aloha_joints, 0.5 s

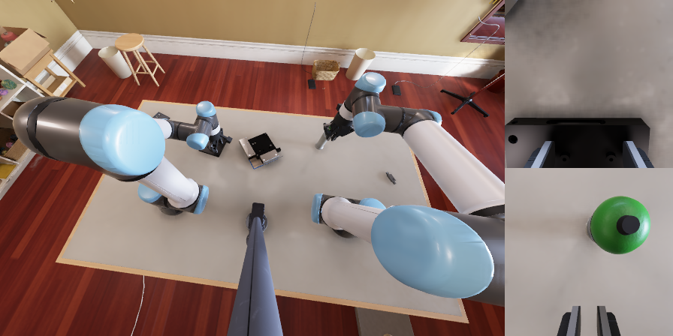R joints -3 -19 127 108 90 -2, 400 -301 200, 0 0 -100, 0 -100 0, 14. L joints 5 -1 143 143 90 -98, 384 261 38, 1 1 -100, -97 22 -1, 57. Camera -100 7 842, 42 5 -91, 12 -99 0
[0.082, -0.009, 2.496, 2.489, 1.579, -1.714, 0.67, -0.046, -0.330, 2.225, 1.893, 1.568, -0.043, 0.16]

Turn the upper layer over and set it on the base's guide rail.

[0.082, -0.011, 2.497, 2.493, 1.579, -1.715, 0.43, -0.046, -0.330, 2.225, 1.893, 1.568, -0.043, 0.16]
